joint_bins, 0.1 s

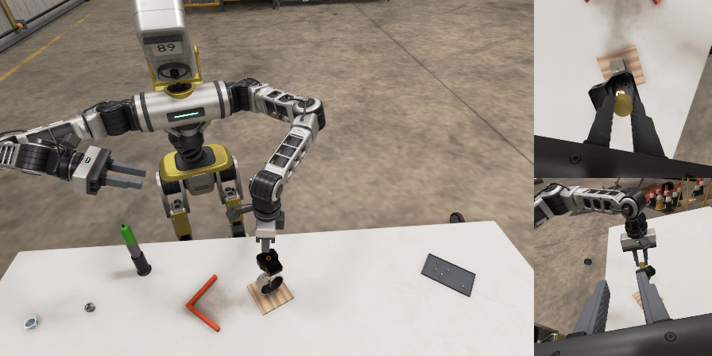R joints 94 71 -75 111 -37 53 -45, 424 -144 474, 21 91 -36, 98 -22 1, 33. L joints 100 24 -104 73 -77 82 -63, 535 122 249, 0 -4 -100, -94 34 -1, 21. Torso joints 450. Base. Camera 1045 -23 944, -72 22 -65, 31 95 -3

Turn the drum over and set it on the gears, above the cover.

128 128 128 128 128 128 128 76 126 126 127 125 127 127 128 0 128 128 128 128
